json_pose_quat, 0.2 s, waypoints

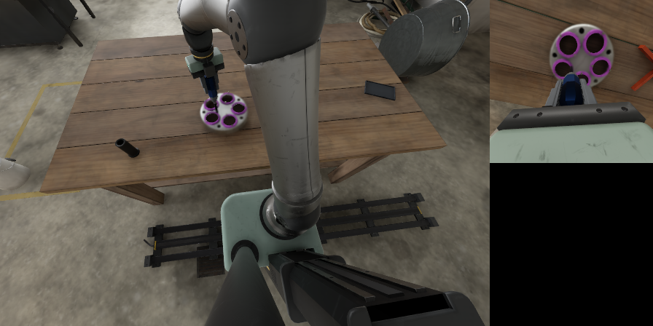R 513 201 183, 0 -1 -100, 34 -94 1, 33. Base. Camera -9 142 631, 40 -5 -91, -13 -99 0
{"arm": {"position": [0.513, 0.201, 0.183], "rotation": [0.004, 0.985, 0.171, 0.000], "gripper": 0.033}, "base": [0.000, 0.000, 0.000]}

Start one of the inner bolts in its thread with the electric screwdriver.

{"arm": {"position": [0.512, 0.201, 0.180], "rotation": [0.003, 0.985, 0.171, -0.001], "gripper": 0.023}}
